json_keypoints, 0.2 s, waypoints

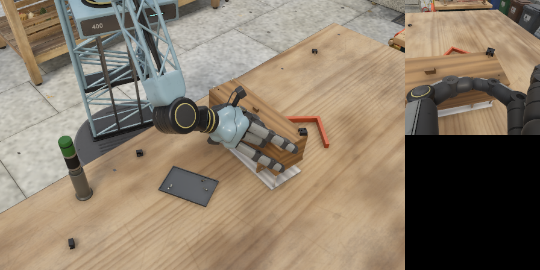R 769 250 936, 0 88 -48, 100 1 1, 0, tips 0 -12 158, 30 115 165, 0 8 160, -30 118 163. Base. Camera 1377 -184 1638, -65 28 -71, 39 92 0
{"arm": {"points": [769.7, 144.4, 993.1, 759.3, 249.8, 935.8, 779.3, 250.0, 936.0], "thumb": [0.0, -11.5, 157.6], "index": [30.3, 115.0, 165.1], "middle": [0.0, 8.5, 160.2], "ring": [-30.3, 118.0, 162.5]}, "base": [0.0, 0.0, 0.000]}

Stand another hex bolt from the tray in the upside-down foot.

{"arm": {"points": [769.9, 144.4, 997.9, 759.1, 249.8, 940.6, 779.7, 250.0, 940.8], "thumb": [0.0, -10.5, 157.0], "index": [30.3, 119.1, 162.3], "middle": [0.0, 6.1, 158.6], "ring": [-30.3, 114.7, 165.0]}}
